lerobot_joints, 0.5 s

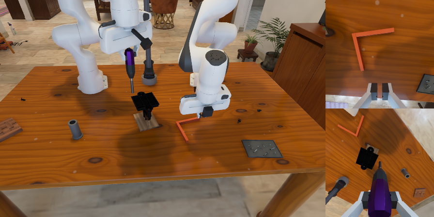R joints 21 -12 15 124 3 68 -9, 454 -67 385, -1 -1 -100, 68 -73 0, 32. L joints 8 10 9 138 1 39 23, 512 220 135, -13 0 -99, -12 99 2, 8. Camera 1118 3 669, -78 6 -63, 7 100 1
{"right_j1.pos": 20.8, "right_j2.pos": -12.1, "right_j3.pos": 14.8, "right_j4.pos": 123.8, "right_j5.pos": 3.3, "right_j6.pos": 68.3, "right_j7.pos": -8.8, "right_grip.pos": 40, "left_j1.pos": 7.8, "left_j2.pos": 10.1, "left_j3.pos": 8.8, "left_j4.pos": 137.7, "left_j5.pos": 0.6, "left_j6.pos": 39.3, "left_j7.pos": 22.7, "left_grip.pos": 10}

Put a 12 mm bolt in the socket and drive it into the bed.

{"right_j1.pos": 25.7, "right_j2.pos": -0.5, "right_j3.pos": 20.4, "right_j4.pos": 108.0, "right_j5.pos": 0.5, "right_j6.pos": 72.5, "right_j7.pos": -13.0, "right_grip.pos": 30, "left_j1.pos": -0.1, "left_j2.pos": 18.8, "left_j3.pos": 3.8, "left_j4.pos": 128.3, "left_j5.pos": -1.4, "left_j6.pos": 42.7, "left_j7.pos": 7.0, "left_grip.pos": 11}
